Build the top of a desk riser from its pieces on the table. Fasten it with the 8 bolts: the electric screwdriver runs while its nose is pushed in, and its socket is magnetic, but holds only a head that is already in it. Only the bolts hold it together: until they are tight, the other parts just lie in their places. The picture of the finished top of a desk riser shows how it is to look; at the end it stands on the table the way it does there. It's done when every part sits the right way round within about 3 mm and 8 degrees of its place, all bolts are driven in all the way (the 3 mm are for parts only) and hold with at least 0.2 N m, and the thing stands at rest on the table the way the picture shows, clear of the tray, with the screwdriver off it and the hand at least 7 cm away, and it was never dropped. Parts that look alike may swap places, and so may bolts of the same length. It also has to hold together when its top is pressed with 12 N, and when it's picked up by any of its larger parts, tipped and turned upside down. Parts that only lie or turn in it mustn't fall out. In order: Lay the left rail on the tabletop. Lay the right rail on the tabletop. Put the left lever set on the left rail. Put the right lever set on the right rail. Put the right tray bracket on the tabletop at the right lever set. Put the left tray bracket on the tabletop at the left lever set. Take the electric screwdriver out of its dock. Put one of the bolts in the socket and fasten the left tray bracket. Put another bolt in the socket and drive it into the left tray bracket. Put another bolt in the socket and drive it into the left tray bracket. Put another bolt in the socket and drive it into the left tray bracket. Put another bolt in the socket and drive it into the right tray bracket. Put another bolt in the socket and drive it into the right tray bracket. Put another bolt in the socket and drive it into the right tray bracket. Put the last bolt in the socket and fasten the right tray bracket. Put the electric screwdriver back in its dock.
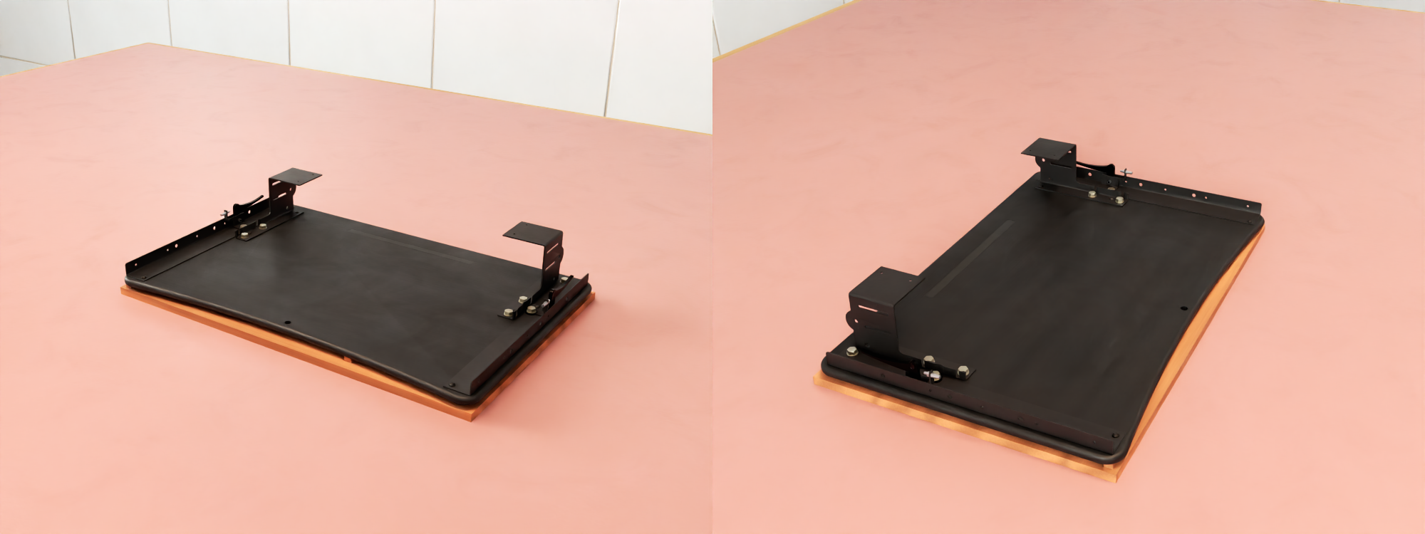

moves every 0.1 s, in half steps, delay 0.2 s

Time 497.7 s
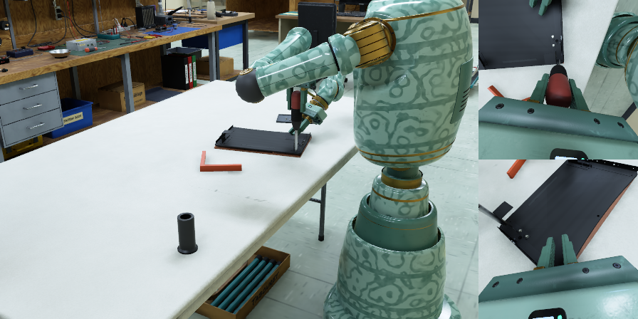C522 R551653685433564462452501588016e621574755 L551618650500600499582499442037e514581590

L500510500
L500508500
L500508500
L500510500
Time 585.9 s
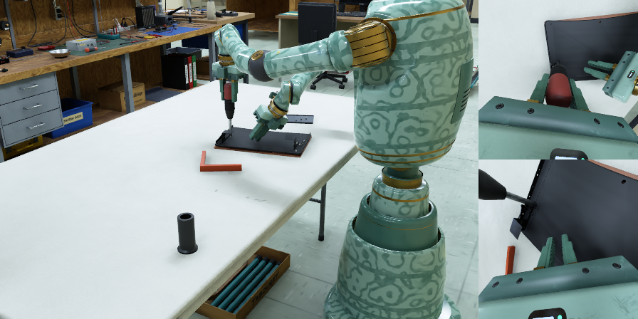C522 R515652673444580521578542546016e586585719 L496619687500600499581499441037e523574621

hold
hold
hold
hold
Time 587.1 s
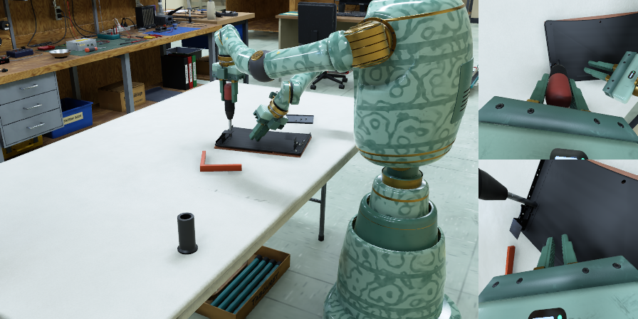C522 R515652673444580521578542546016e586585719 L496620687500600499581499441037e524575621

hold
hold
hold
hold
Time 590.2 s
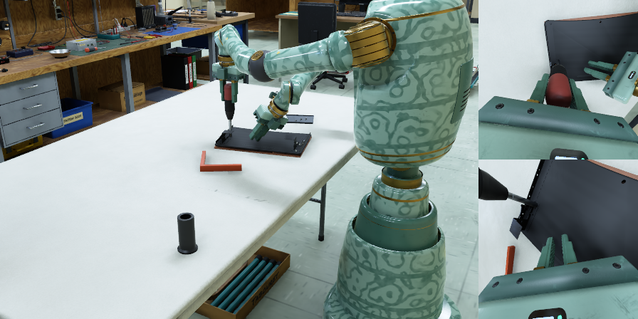C522 R515652673444580521578542546016e586585719 L496620687500600499581499442037e524575622

L502486499
L502474499
R500500500 L502460499
R502490499 L502454499
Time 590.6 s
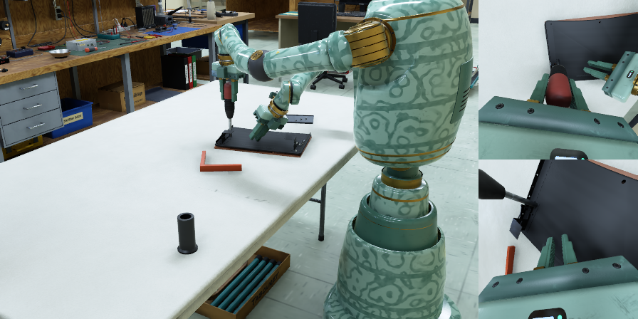C522 R515652673445581521578542546016e586585719 L496619687500600499581499442037e523574621

R502476499498500501504 L504450499
R506462507498502499500 L512448499
R513458517495506497500 L524450496
R525466530491512496500 L534454495
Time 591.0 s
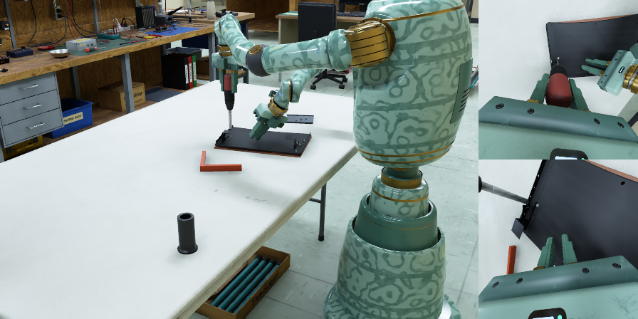C522 R515649673445581520578542545020e586584720 L496610687500600499581499442037e522570621

R537482546488516493503 L542460495
R548494561482522488500 L550462494
R558506573480526487504 L558464492
R563512578479528485500e558490567 L556468491
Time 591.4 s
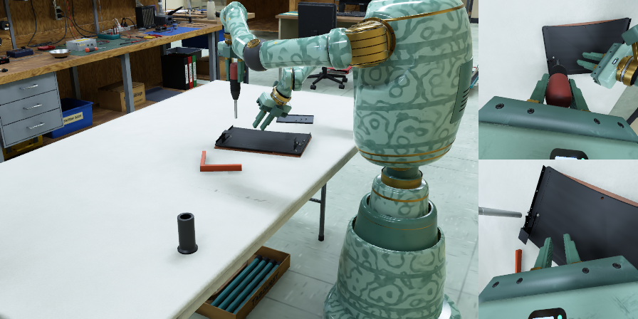C522 R520643679449584519583542537023e589581728 L502600686499600499581500442037e520565619

R565512579479528485500 L548474493
R563512578481530484500 L534480497
R564514580481532483503 L525484499
R564514580483530482500 L516490498
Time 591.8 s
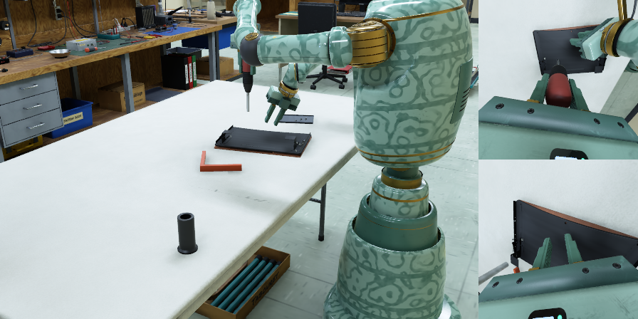C522 R533644695461591515592537513027e602579742 L513594685499600499581500442037e517561616

R566512581483530484500
R564510580485532483500 L502498499
R562510582487532483500
R562510581489532482500
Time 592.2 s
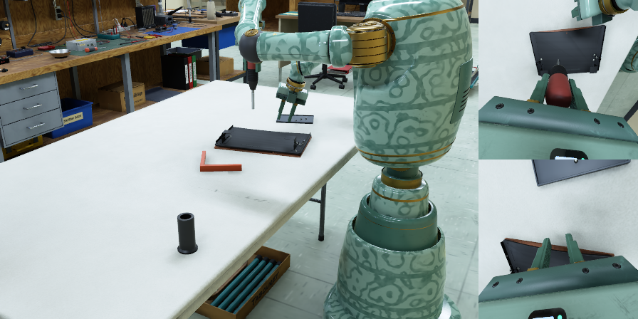C522 R547647713475596510596526487030e617577752 L517592685500600499581499442037e517559615

R565510579488532480500
R559508573489530482500
R553506566491526484500
R541504551494520487500
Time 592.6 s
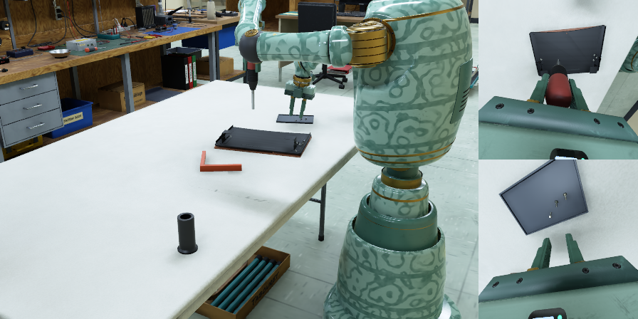C522 R560649730489599504592512463030e630574758 L516593685500600499581499442037e517559616

R528502536497514490500
R516500520498508494500
hold
hold
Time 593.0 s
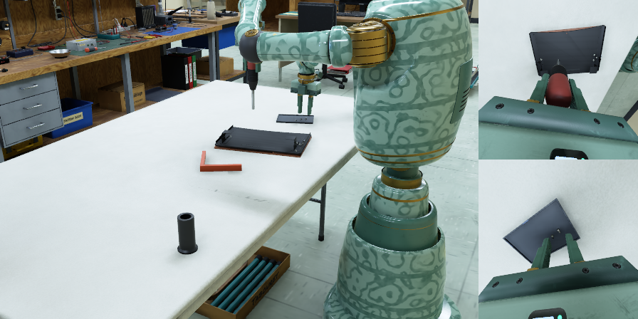C522 R568651741498600500586502450030e637572760 L516593685500600499581499442037e517559616

hold
L502496499
hold
hold
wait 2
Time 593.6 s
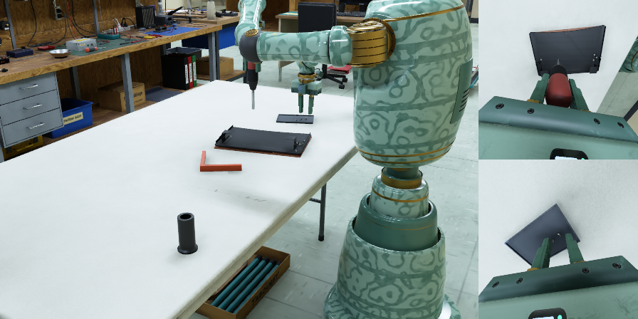C522 R570651742500600500585500448030e637572760 L517593685500600499581499442037e517559616

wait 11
R502500499500500500494
R504506501
R505514505500498500491
R506522507500496500500
R505528505501494502500
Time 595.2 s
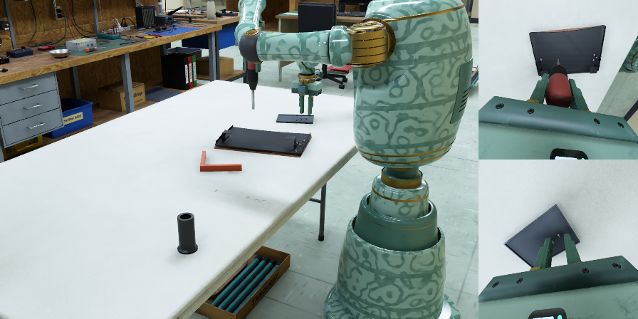C522 R570651743500600500585500448024e637572760 L517593685500600499581499442037e517559616

R504522501
R504514499500498500500
R502508499
R502504499
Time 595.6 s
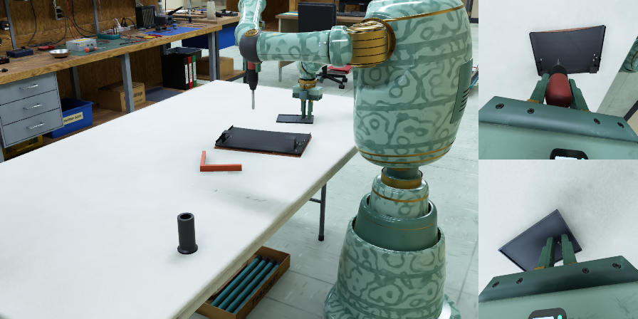C522 R571657744500600500587500450015e638574759 L517593685500600499581499442037e517559616

hold
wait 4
R501500498500500500497
R502500499500500500509
R502500499500500500497
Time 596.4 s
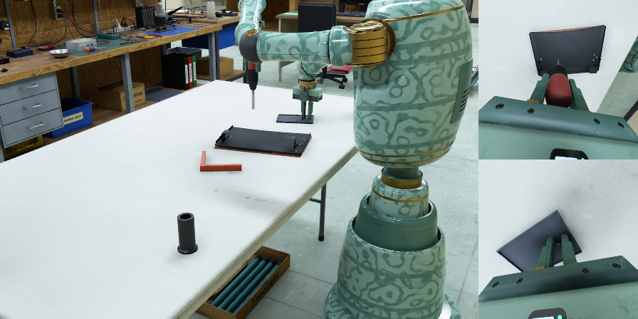C522 R571658744500600500587500451015e638575759 L517593685500600499581499442037e517559616

hold
hold
R499500498500500500497
hold
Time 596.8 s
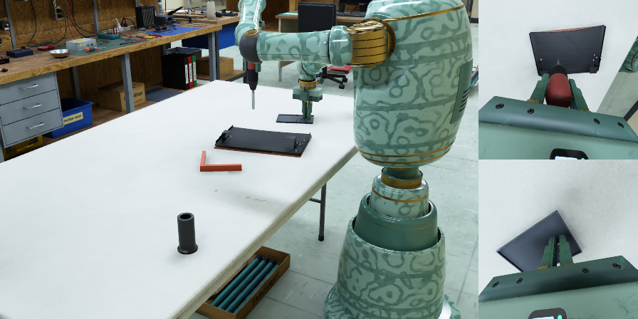C522 R571658744500600500587500451007e638575759 L517593685500600499581499442037e517559616

hold
R502500499500500500509
hold
R501498502
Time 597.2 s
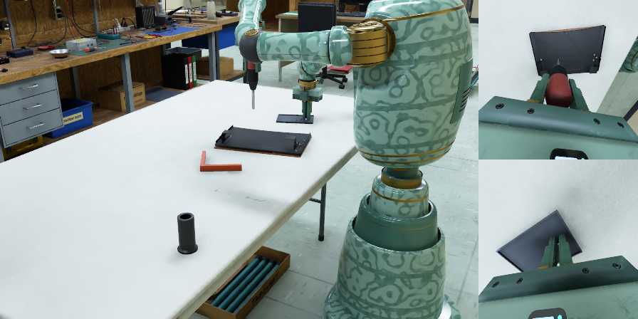C522 R571658744500600500587500451006e638575759 L517593685500600499581499442037e517559616

R502496508
R502496516
R503496520
R504498522
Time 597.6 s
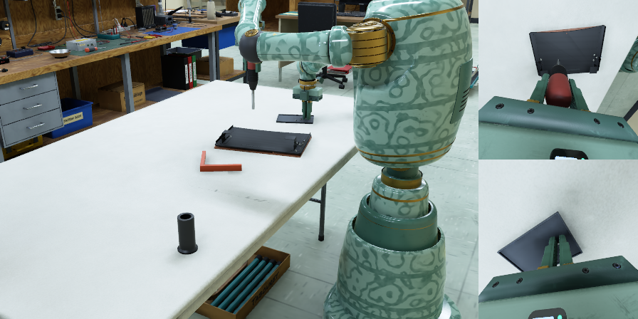C522 R571657745500600500587500451007e638575759 L516593685500600499581499442037e517559616

R503498520
R504498515
R505498509
hold
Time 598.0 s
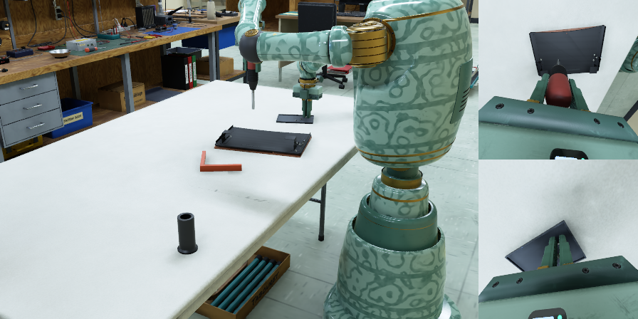C522 R572657749500600500587500451007e639574759 L517593685500600499581499442037e517559616

hold
hold
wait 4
R500498500500500500514
R500498500500500500508
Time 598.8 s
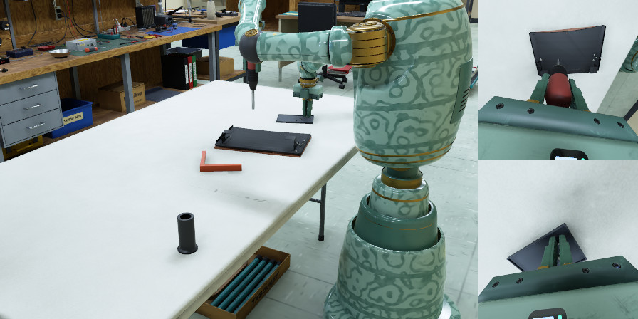C522 R572657750500600500587500451007e640574759 L517593685500600499581499442037e517559616

hold
R502496499
R501492498500498500503
R498484494500492500500
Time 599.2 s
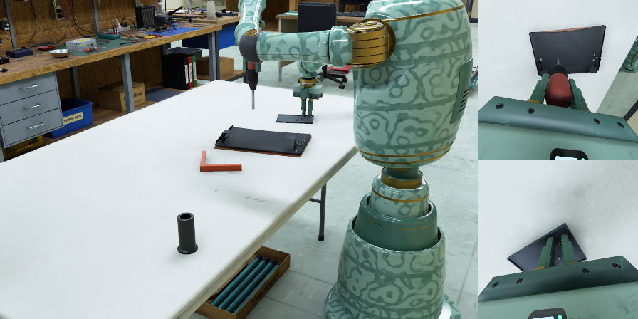C522 R572657750500600500587500451015e640574759 L517593685500600499581499442037e517559616

R497480490500484500500
R496480487500478500500
R496482485500472500500e494488502
R496486485500474500500
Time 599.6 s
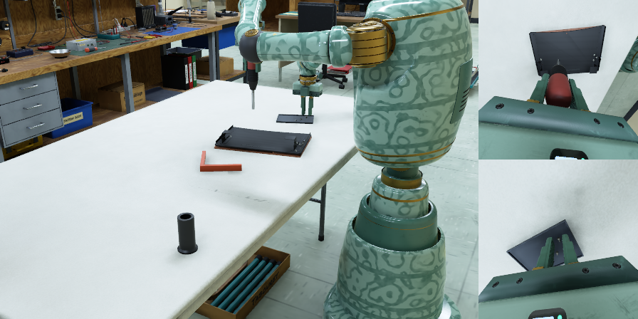C522 R572654749500600500591500458018e640573760 L516593685500600499581499442037e517559616

R497492488500480500506
R498498492500488500500
hold
R502498499500500500497
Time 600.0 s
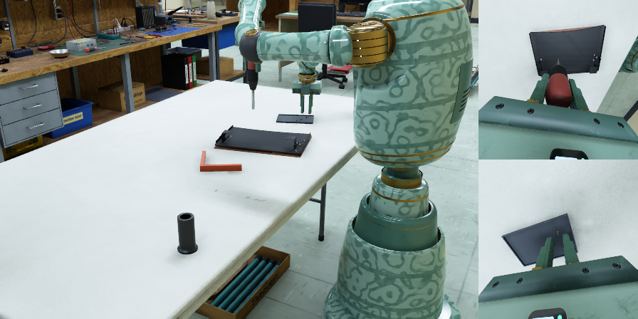C522 R571652746500600500597500474024e639571760 L517593685500600499581499442037e517559616

R502498499
hold
hold
hold
hold
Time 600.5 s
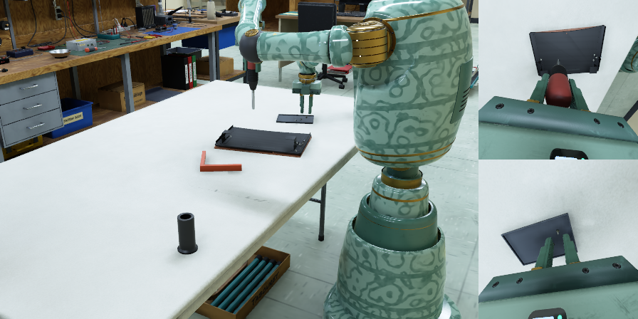C522 R571652746500600500597500475021e638572760 L517592685500600499581499442037e517559616

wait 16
R502502499500500500495
R501508498500504500500
R501516498500510500494
R501520498501512502500
R501520496501510502500
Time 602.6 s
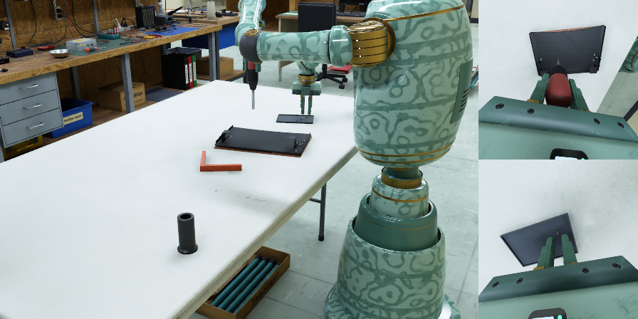C522 R571653746500600500596500473009e638572760 L517593685500600499581499442037e517559616

R501516496
R502510499
R502506499
hold
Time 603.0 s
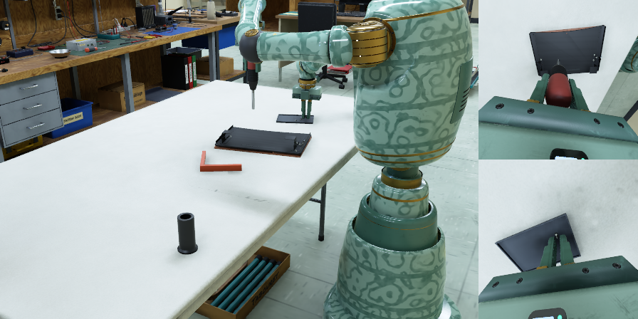C522 R571657745500600500594500467009e638574759 L517593685500600499581499442037e517559616

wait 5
R501500498500500500497
hold
hold
R500500500500500500497
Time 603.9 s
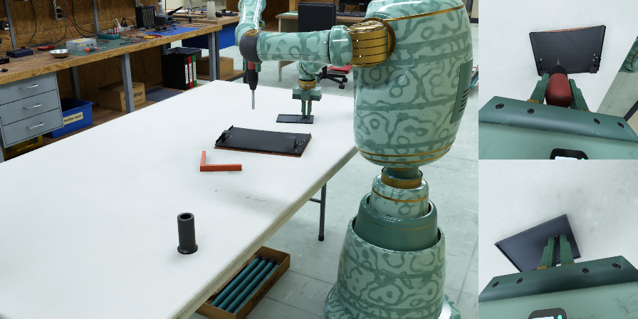C522 R571658745500600500594500467005e638574759 L517593685500600499581499442037e517559616

hold
hold
R500498500500500500509
R500488500
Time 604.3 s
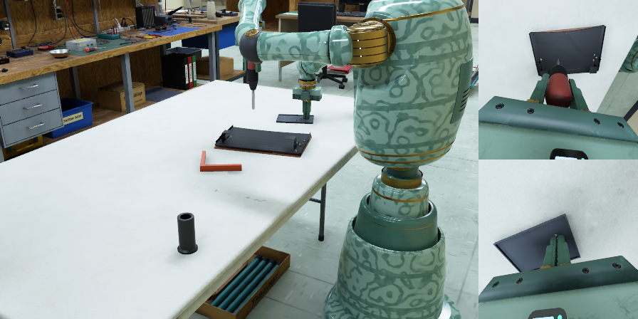C522 R571658745500600500594500467002e638574759 L517592685500600499581499442037e517559616

R500476500
R500470500
R500472500
R500482500
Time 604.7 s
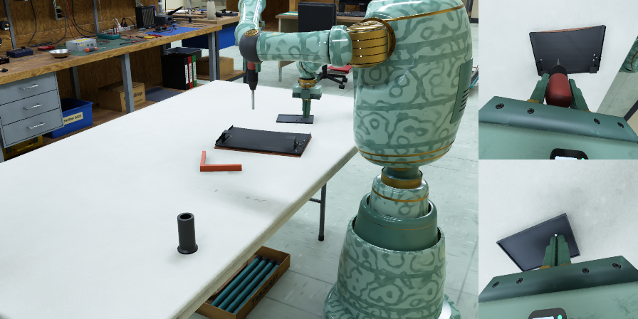C522 R571656745500600500594500467002e638573759 L516593685500600499581499442037e517559616

hold
hold
hold
hold
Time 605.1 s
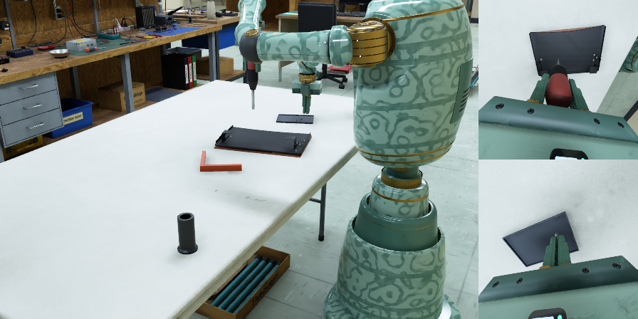C522 R571652745500600500594500467003e639572760 L517593685500600499581499442037e517559616

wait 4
R502498499500500500490
R497498497501498504500 L505496505
R492498492506492507500 L509496512
R488496485511484511500 L515498523
R482494478515478519500 L519498530
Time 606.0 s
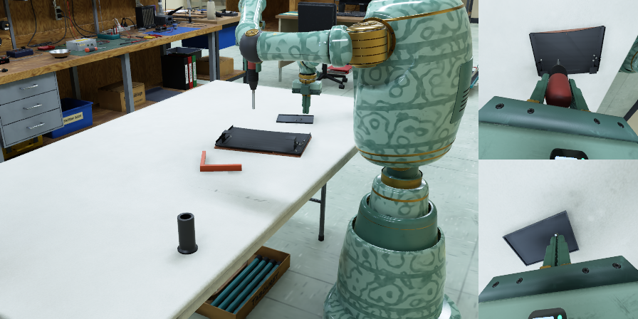C522 R570651745498600501595502468002e639572760 L517592686500600499581499442037e517559616

R476492473521474523500 L525496539
R471490471525470524500 L531494545e530500548
R470490467527468524500 L536494554
R471490469529468523500 L540496562
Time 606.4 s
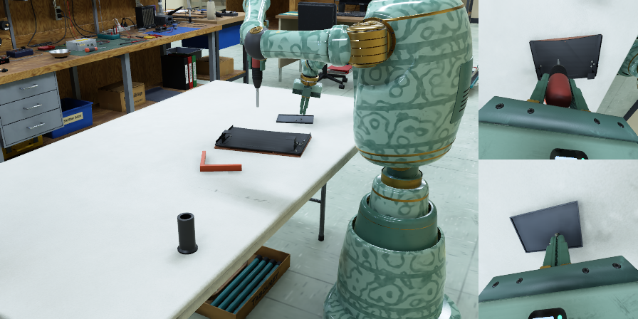C522 R566651741486598511597515483002e639573760 L520593692500600499581499442037e521558622

R471488469531468521500 L537496560
R472488466531470521500 L534498555
R472488464534470520500 L530500548
R470486467536472519500 L525502539
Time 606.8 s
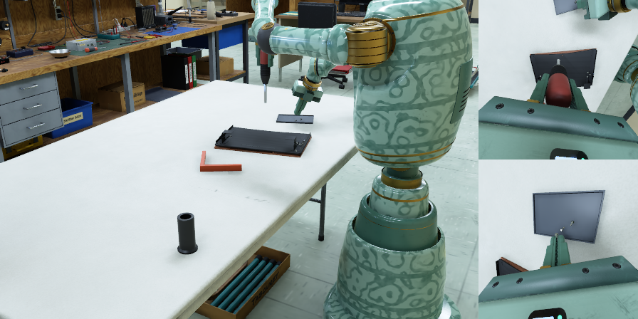C522 R559648734464589527593533515002e637576758 L529592706500600498581499442037e530557635

R471486469536474517500 L518504526
R471486469538474517500e466524482 L511504516
R472488464540476516500 L505504509
R472488466541478514500 L501502504
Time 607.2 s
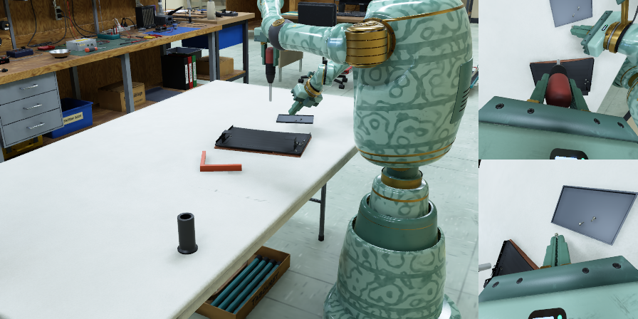C522 R553646728448577538584537539002e632582756 L533594713500600498581499442037e539556643

R472486466541480514500
R472484464543482513500
R474482466545484513500
R474482468544484511500
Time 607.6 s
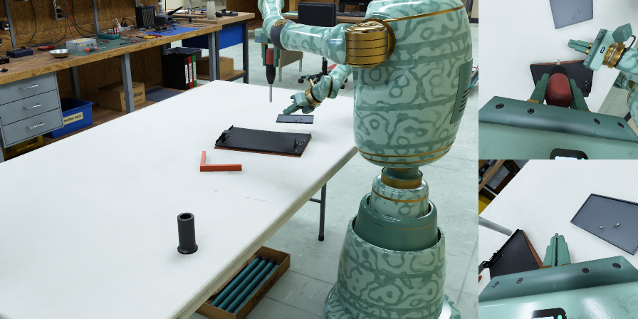C522 R546643720432555549570528565002e624588751 L534595714500600499581499442037e540556644

R473484470542486509500
R470486475538490510500
R471490485529492509500e466504474
R472494495522494504500
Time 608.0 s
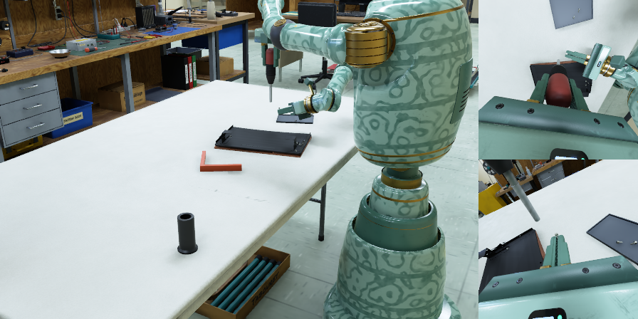C522 R540639714424533556561510578002e617594743 L534595714500600499581499442037e540556644

R476496503511498501500
R483498507 L502498499
R489498507500500500500
hold
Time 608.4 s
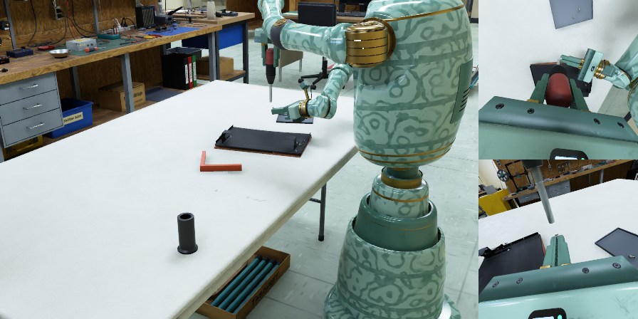C522 R534638714421522557559501581002e611595739 L534595714500600499581499442037e540556644

hold
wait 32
L502498499
L502506499
L504514499
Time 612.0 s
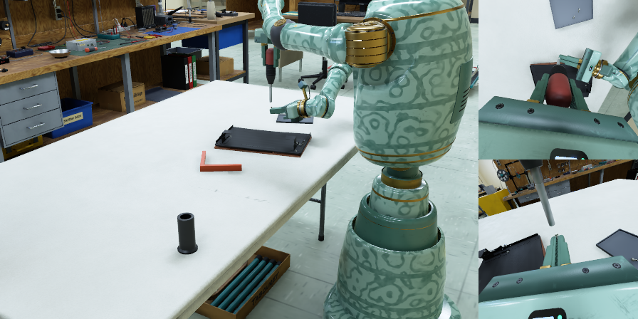C522 R533638714421523557559501581002e610594739 L534595714500600499581499442037e540556644

L504518499
L504516501
L504508501
L504504499
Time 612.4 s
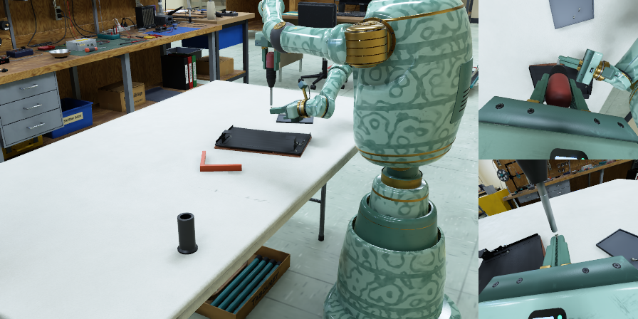C522 R533638714421523557559501581002e610594739 L534598714500600499581499442037e540558643

hold
L500500500
L500500500
hold
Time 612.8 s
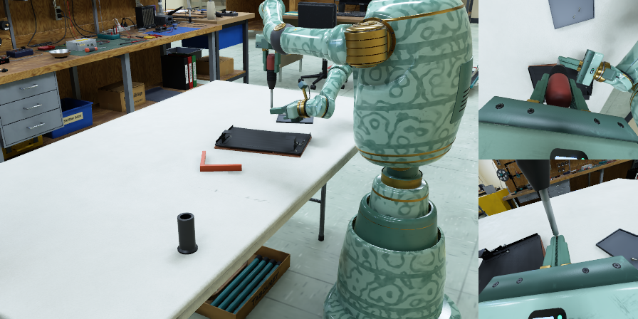C522 R533638714421523557559501581002e610594739 L534600714500600499581499442037e540559643

hold
L501498498502498499500
hold
hold
hold
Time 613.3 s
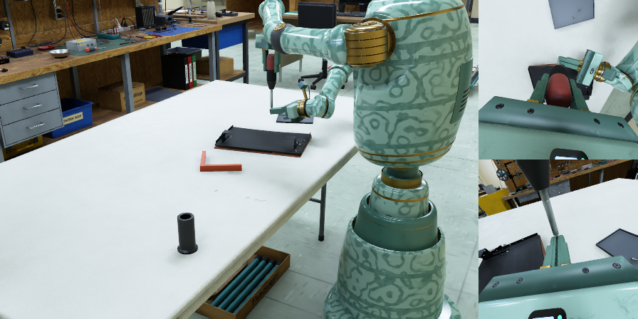C522 R533639714421523557559501581002e610594739 L534600714500600499581499442037e540559643

hold
L500500500500482500500
L500500500500458500500
L502500499500444500500
L501498498502440499500
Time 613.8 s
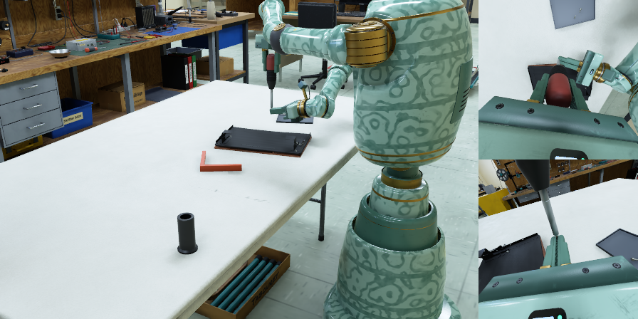C522 R533639714421523557559501581002e610594739 L534600714500600499584499446037e540559643

L501498498502442499500
L502498499500442500500
L504498499500442500500
L504500499501442502500
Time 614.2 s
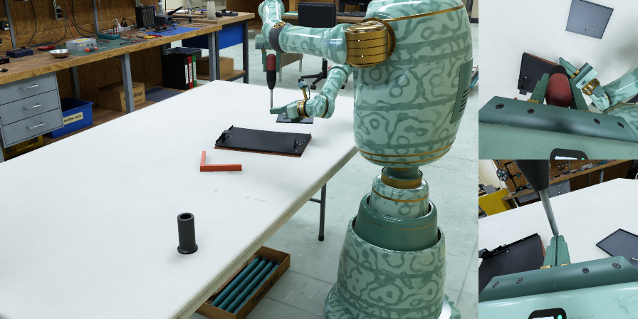C522 R533639714421523557559501581002e610594739 L534600714501600499599499487037e539558643

L502500499500442500500
L500498500502442499500
L502498501502442499500
L502498499500442500500
